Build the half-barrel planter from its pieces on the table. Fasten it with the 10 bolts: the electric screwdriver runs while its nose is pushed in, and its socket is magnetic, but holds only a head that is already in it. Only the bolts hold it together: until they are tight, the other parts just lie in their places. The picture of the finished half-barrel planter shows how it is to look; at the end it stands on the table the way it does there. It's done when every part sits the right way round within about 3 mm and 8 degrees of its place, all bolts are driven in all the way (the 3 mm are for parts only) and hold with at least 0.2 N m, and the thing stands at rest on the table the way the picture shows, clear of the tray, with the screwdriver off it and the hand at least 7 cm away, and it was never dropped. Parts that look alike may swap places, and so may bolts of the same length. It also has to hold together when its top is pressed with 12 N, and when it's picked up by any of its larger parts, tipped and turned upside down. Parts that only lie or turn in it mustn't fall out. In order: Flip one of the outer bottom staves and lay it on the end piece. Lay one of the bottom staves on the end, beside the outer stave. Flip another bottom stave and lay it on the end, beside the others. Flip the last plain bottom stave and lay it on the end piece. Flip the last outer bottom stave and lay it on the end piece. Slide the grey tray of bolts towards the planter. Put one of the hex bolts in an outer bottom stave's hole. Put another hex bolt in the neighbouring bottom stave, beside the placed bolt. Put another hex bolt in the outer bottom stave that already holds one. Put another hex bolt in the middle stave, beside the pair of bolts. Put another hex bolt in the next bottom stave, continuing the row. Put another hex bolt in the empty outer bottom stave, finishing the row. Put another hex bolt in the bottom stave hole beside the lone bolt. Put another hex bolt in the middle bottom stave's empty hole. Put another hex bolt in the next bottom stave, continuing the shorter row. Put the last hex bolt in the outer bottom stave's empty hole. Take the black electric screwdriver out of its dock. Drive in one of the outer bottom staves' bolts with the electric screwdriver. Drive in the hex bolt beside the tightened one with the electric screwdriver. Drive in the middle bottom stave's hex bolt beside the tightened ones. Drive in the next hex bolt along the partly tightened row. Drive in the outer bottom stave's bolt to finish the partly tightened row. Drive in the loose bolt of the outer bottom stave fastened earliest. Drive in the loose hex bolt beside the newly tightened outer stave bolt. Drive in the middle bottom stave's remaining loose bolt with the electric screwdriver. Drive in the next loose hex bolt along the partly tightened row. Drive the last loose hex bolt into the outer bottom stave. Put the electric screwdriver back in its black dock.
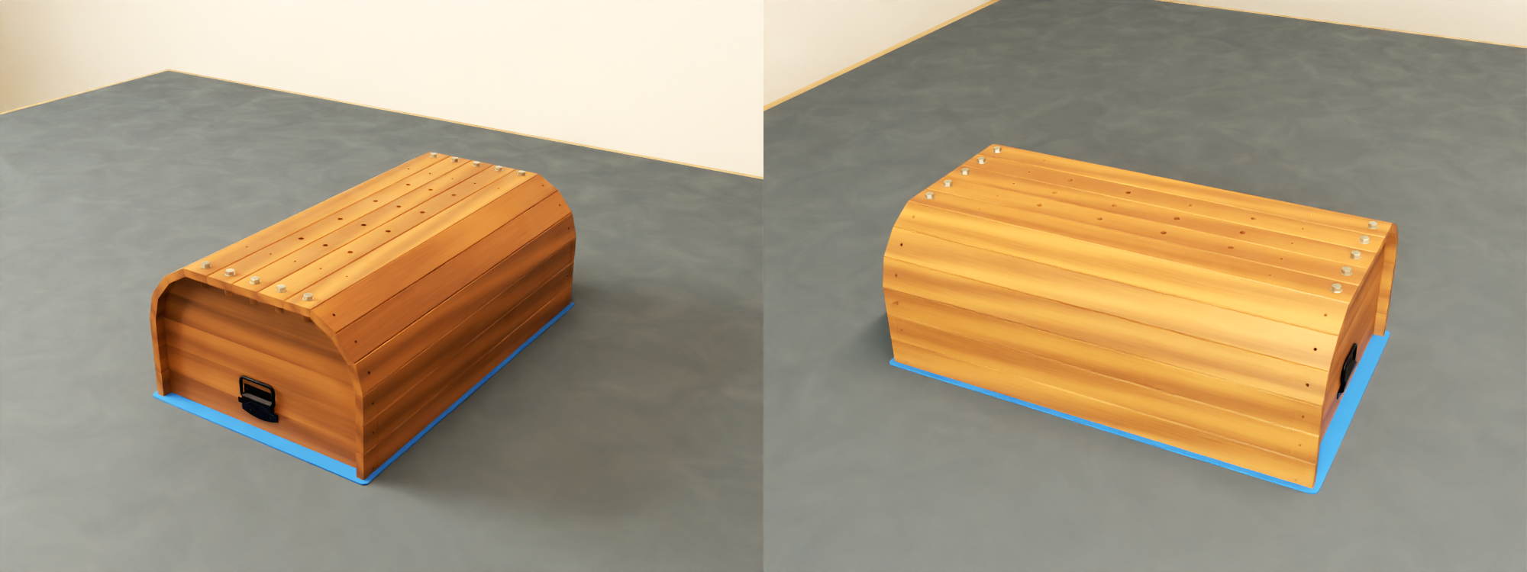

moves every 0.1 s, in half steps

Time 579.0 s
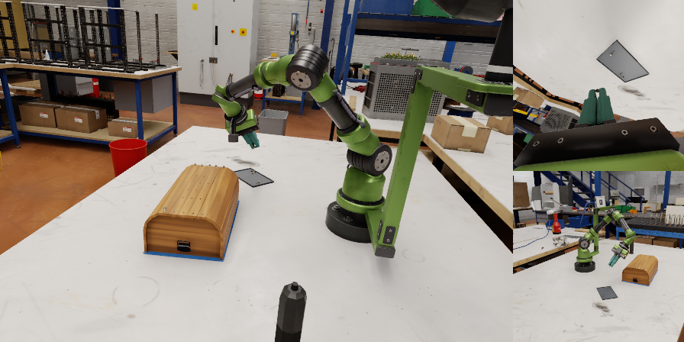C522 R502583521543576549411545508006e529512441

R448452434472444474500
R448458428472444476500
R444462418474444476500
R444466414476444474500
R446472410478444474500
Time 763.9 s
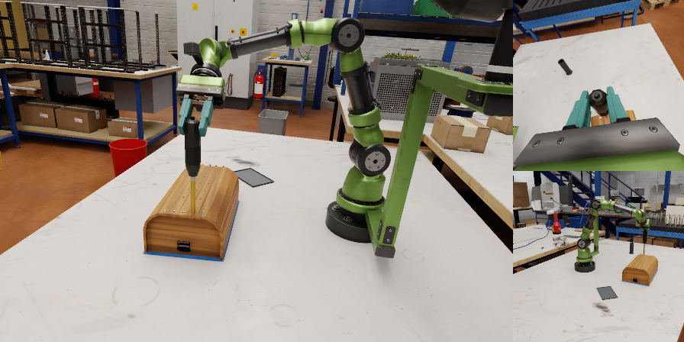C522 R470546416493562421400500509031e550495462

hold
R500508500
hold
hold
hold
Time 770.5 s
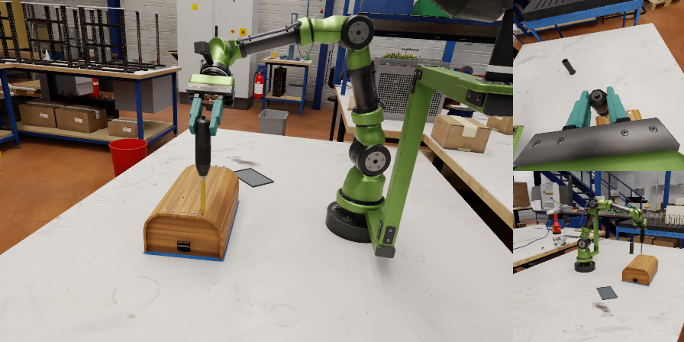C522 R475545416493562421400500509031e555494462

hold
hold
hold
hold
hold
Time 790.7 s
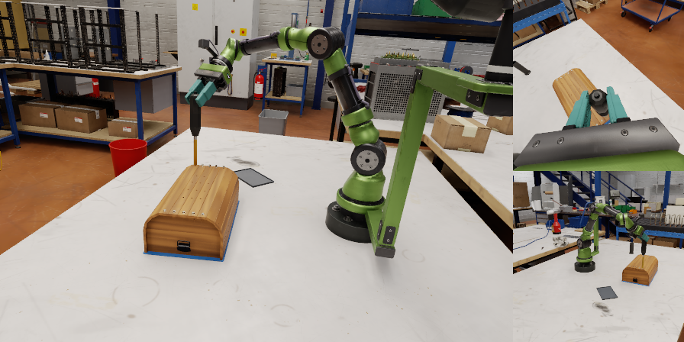C522 R457545490456561434417500555031e543500480

hold
R500510498
hold
hold
hold
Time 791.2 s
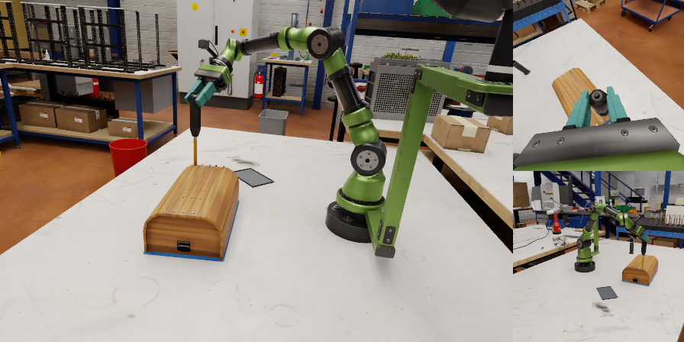C522 R457546489456561435417500555031e543500479

hold
hold
hold
hold
hold
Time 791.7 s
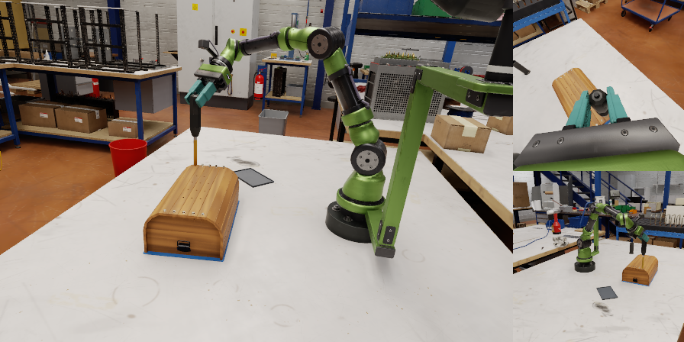C522 R457546489456562435417500555031e543500479

hold
hold
hold
hold
hold
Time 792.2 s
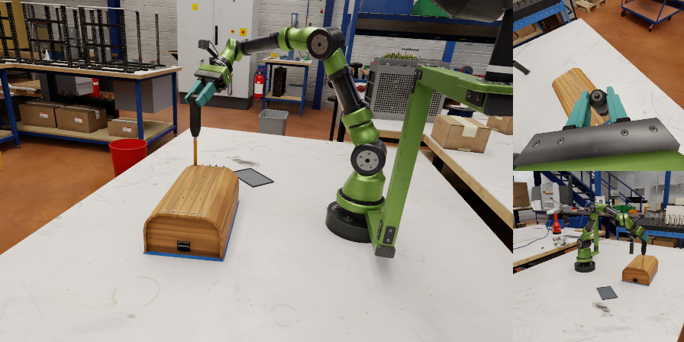C522 R457546489456562435417500555031e543500479

hold
hold
R500508500
hold
hold
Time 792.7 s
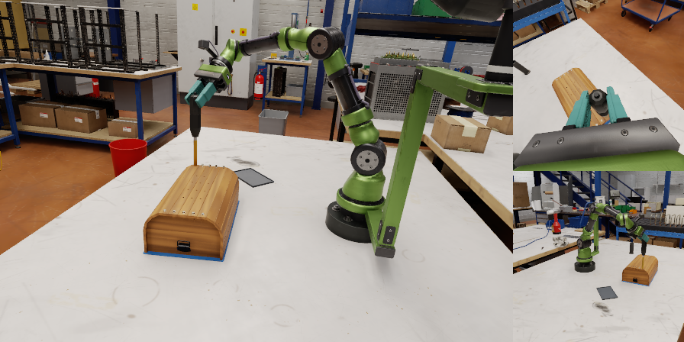C522 R457546489456561434417500555031e543500480

R500508498
hold
R500508498
hold
R500510500
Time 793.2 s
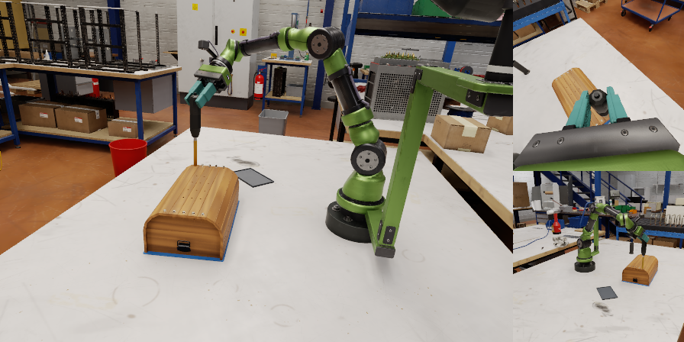C522 R457546489456562435417500555031e543500479

hold
R498508500
hold
hold
hold
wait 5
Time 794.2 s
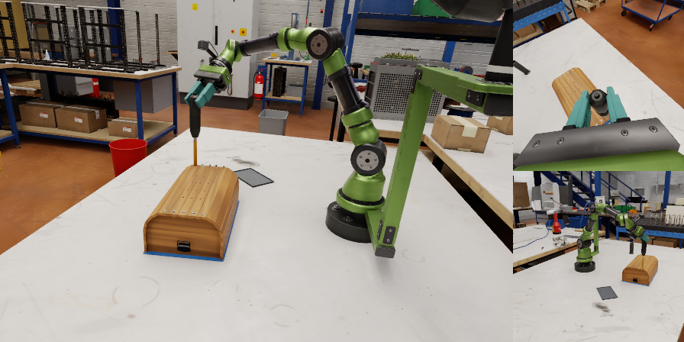C522 R457546489456562434417500555031e543501480

hold
hold
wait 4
R500500498
R502492498
R506484498
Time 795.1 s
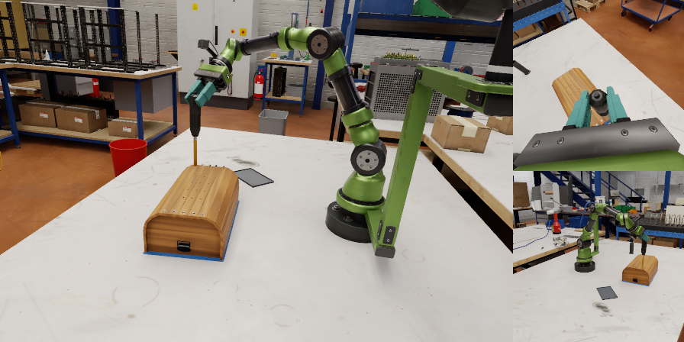C522 R457546489456562435417500555031e543500479

R512476498
R522476498
R526490500
R520498500
R510504500
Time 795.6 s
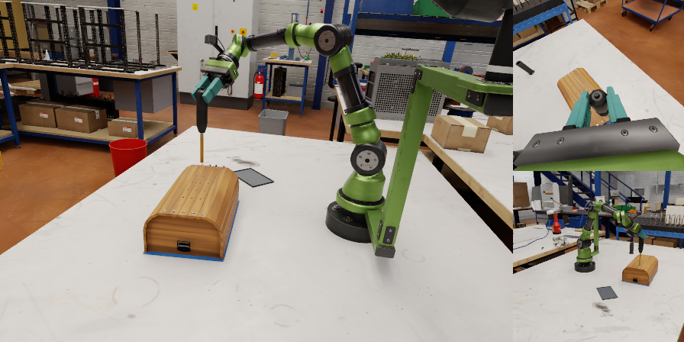C522 R462542489456562434417500556031e547498478

R504502500
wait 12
R500500500
hold
R500502502
R500504502
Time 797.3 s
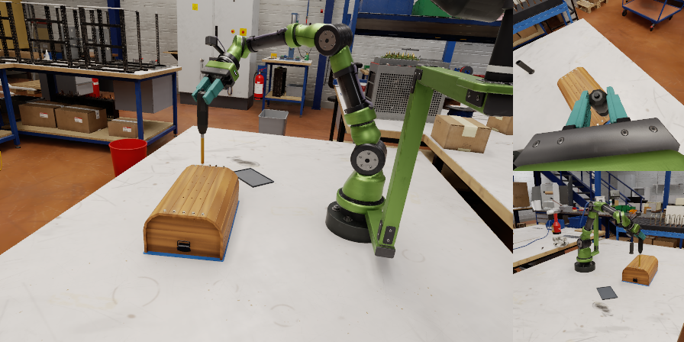C522 R462543489457562434417500555031e548498478

R500504500
R498504500
R500504502
R500506502
R500508500
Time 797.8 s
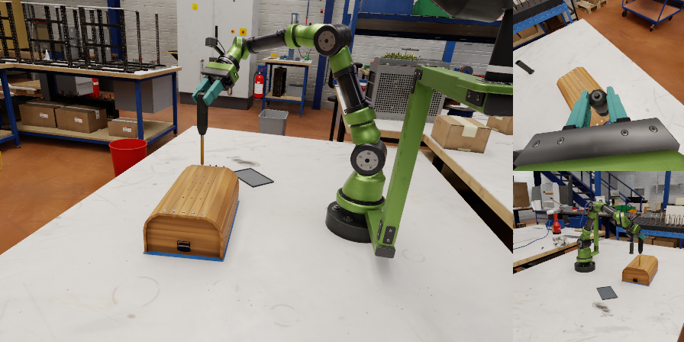C522 R462544489456561434417500555031e547498478

R500508500
hold
R500508500
hold
R498508500
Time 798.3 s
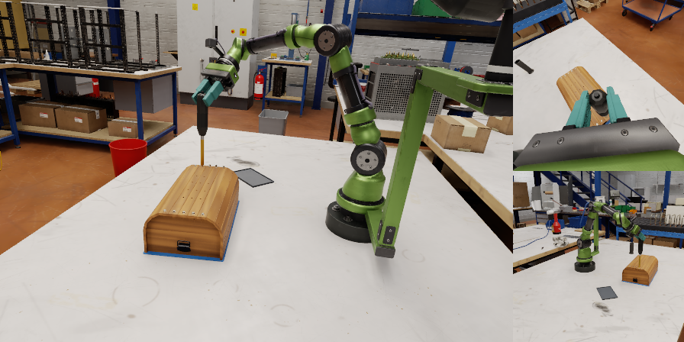C522 R462545489456561434417500555031e547498478

R500508500
hold
R500506498
hold
R500508498
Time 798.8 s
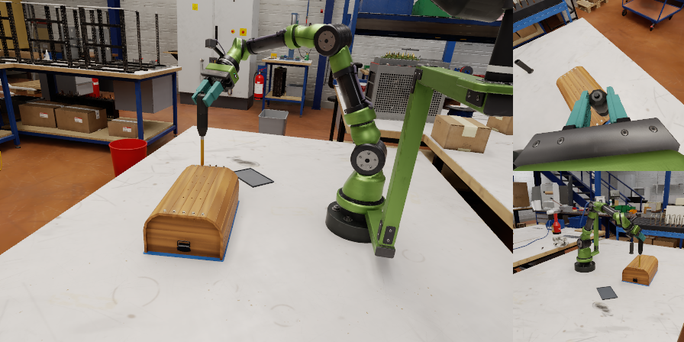C522 R462545489456562434417500556031e547498478

R500508500
R500508500
hold
hold
hold
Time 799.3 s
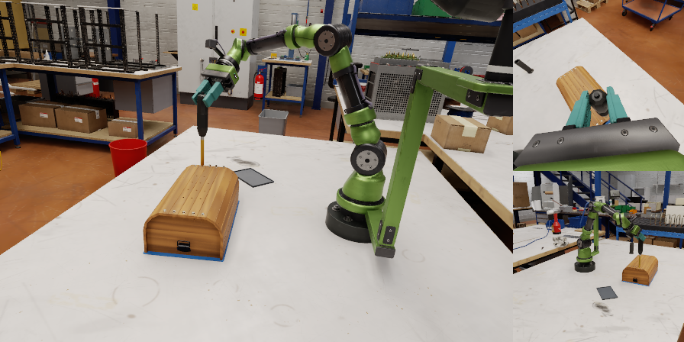C522 R462545489456561434417500555031e547498478

hold
hold
hold
hold
hold
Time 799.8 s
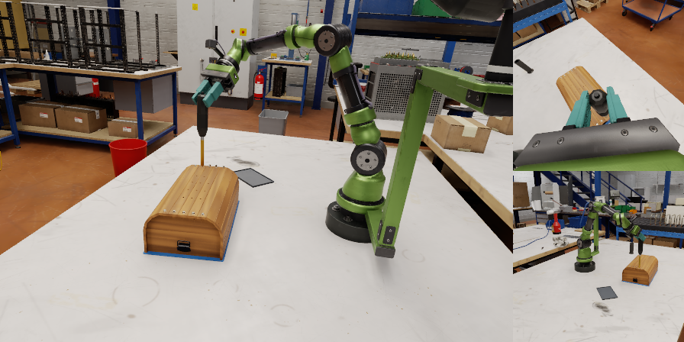C522 R462545489456561434417500555031e547498478

hold
hold
hold
hold
hold
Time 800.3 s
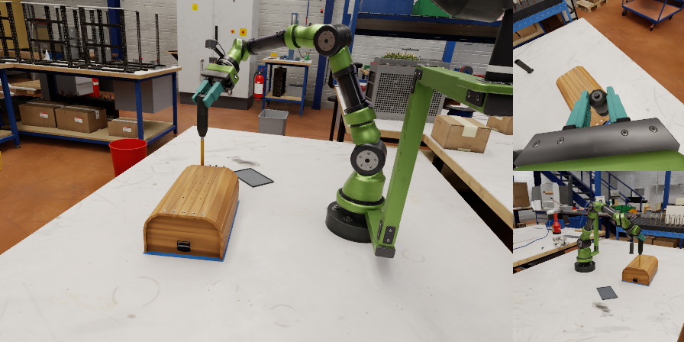C522 R462545489456561434417500555031e547498478

hold
R500508498
hold
hold
hold
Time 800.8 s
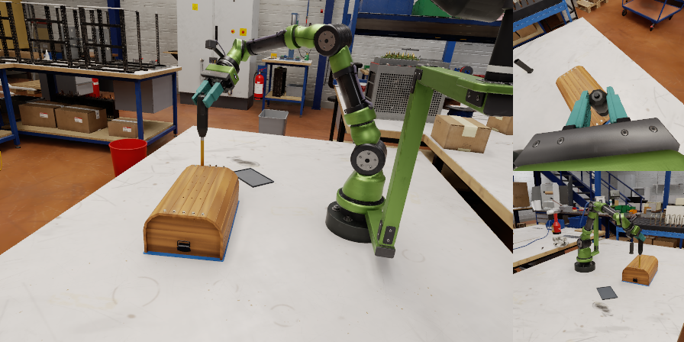C522 R462545489456562434417500555031e547498478

R500508500
hold
hold
hold
hold
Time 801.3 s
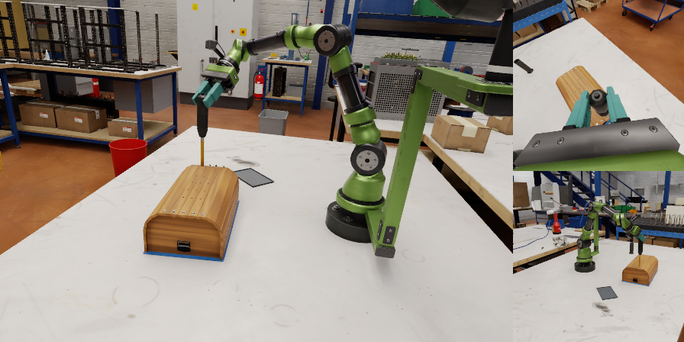C522 R462546489456561434417500555031e547498478

hold
R500506498
hold
hold
hold
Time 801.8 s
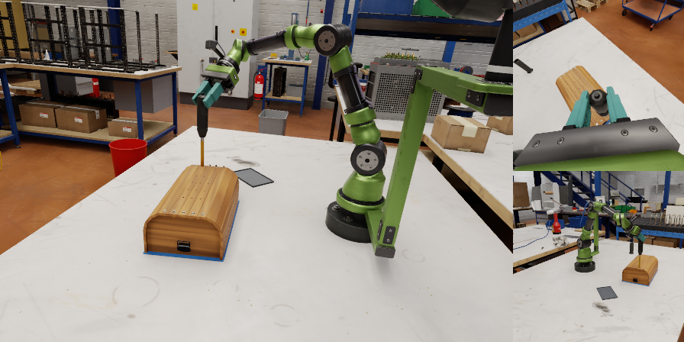C522 R462546489456562434417500555031e547498478

hold
R500508500
hold
hold
R500508500
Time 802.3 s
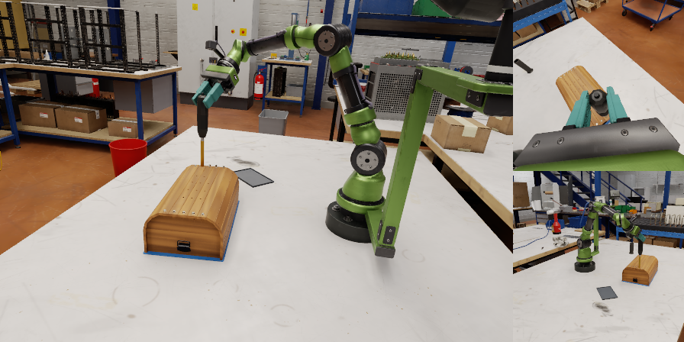C522 R462546489456561434417500555031e547498478

hold
hold
hold
hold
hold
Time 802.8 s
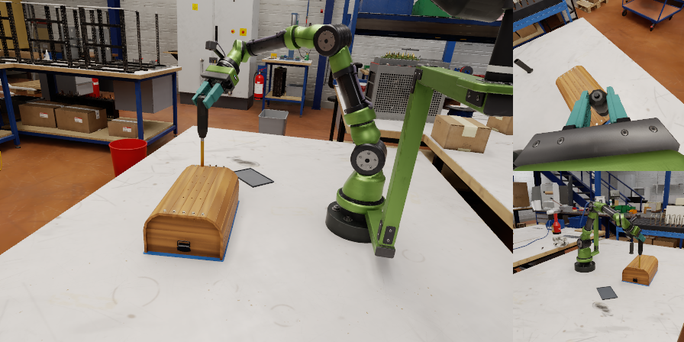C522 R462546489456561434417500555031e547498478

R500508500
hold
hold
hold
hold
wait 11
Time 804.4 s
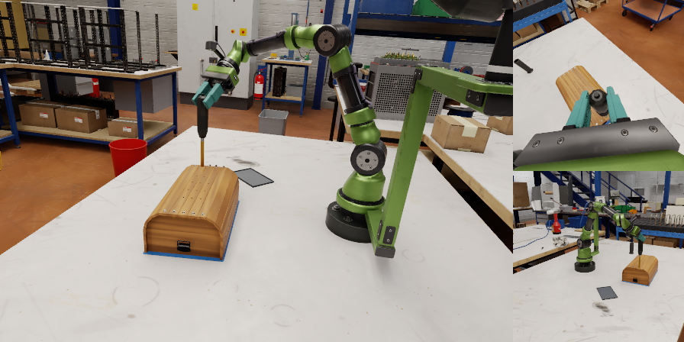C522 R462546489456561434417500555031e547498478

R500502500
R500496500
R504486500
R510478500
R520476500
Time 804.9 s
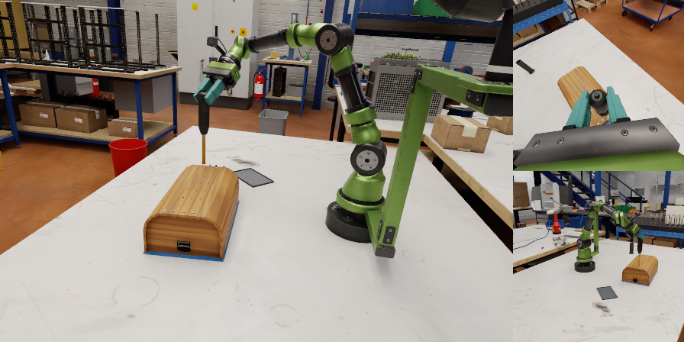C522 R464543489456562434417500556031e548498478

R528490500
R524498498
R512500498
R504500498
R502500500
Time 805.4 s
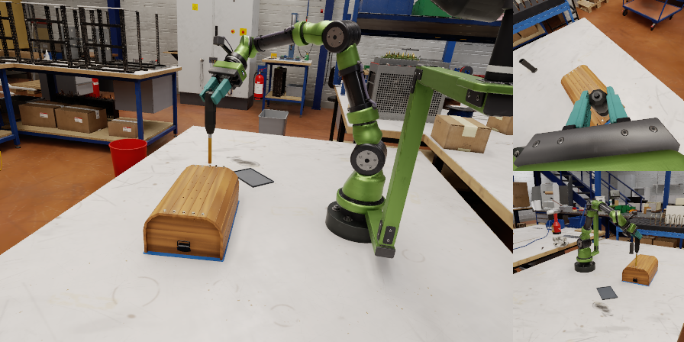C522 R468543489456562434417500555031e552496477

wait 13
R500500500
hold
R500502500
R500502500
R498504500
R498504500
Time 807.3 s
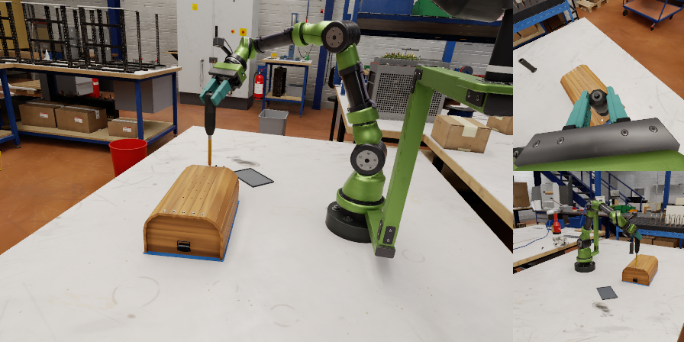C522 R468544489456562434417500556031e552496477

R498504500
R500506500
R500508500
hold
hold
R500508500
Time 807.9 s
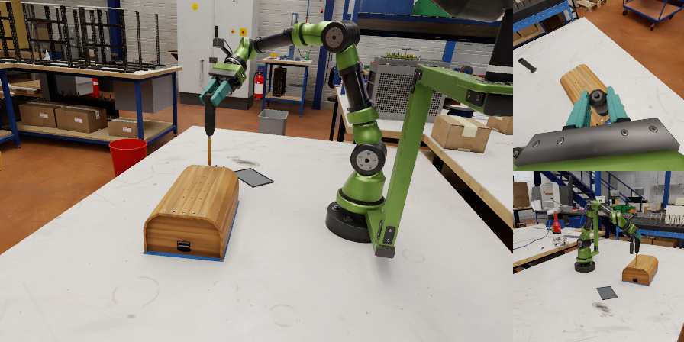C522 R468544489456562434417500556031e552496477

hold
R500508498
R500508498
R500508498
hold
R500508498
R498510498
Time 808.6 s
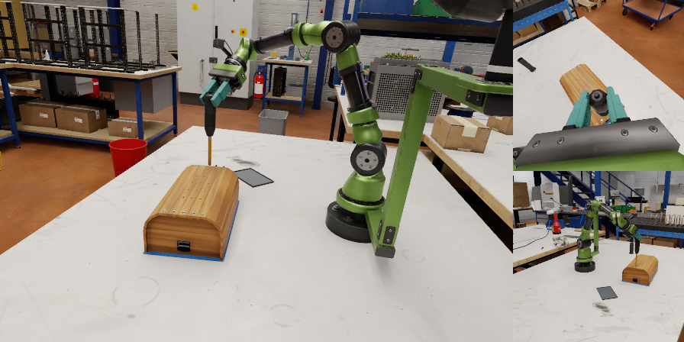C522 R468544489456562435417500556031e552496477

hold
hold
hold
R500508498
hold
hold
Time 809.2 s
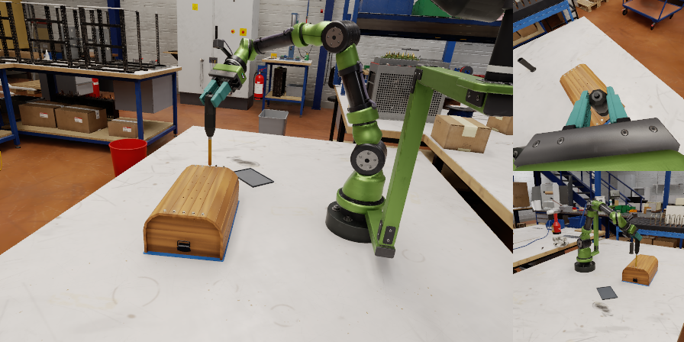C522 R468545489456562435417500556031e552496477

hold
hold
hold
hold
hold
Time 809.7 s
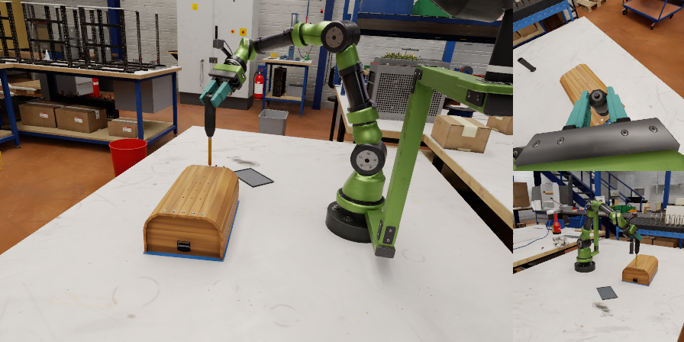C522 R468545489457562435417500556031e552496477

hold
R500506500
R500500500
R498494500
R498486496
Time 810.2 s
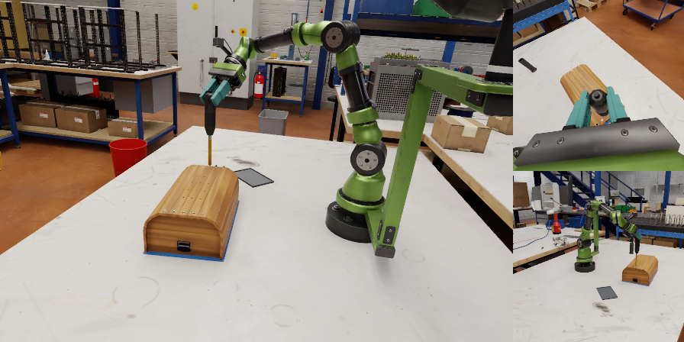C522 R467544489457562434417501555031e552496477

R498480494
R496480490
R492488490
R494494494
hold
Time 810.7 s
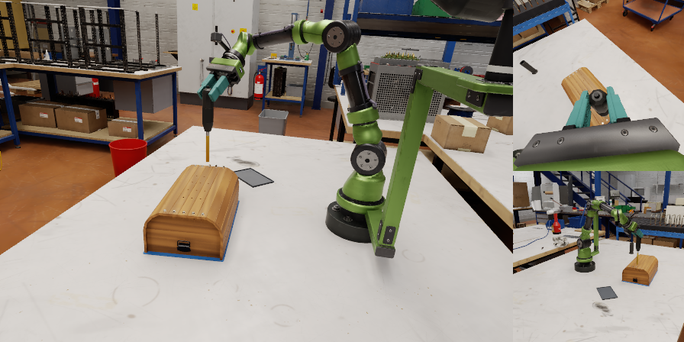C522 R466541487457562434417500555031e552496476

hold
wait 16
R504502504
R508506508
R508508510
R506508508
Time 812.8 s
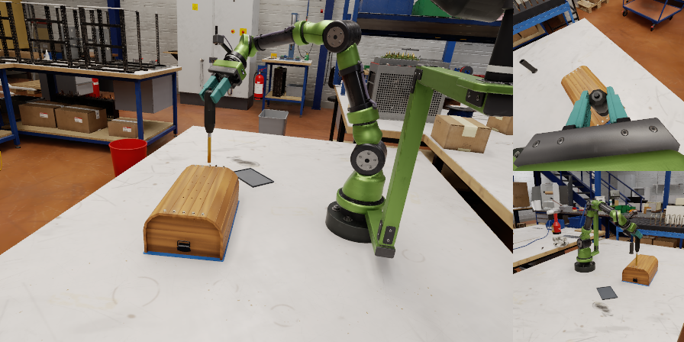C522 R468542488456562434417500555031e552496476

R502506506
hold
hold
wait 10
R502500500
hold
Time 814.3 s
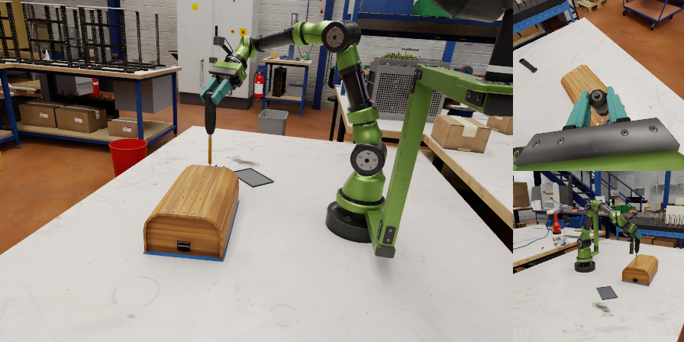C522 R468543489457562434417500555031e552496477

R502500500
R500502500
R500504500
R500504500
R498502500
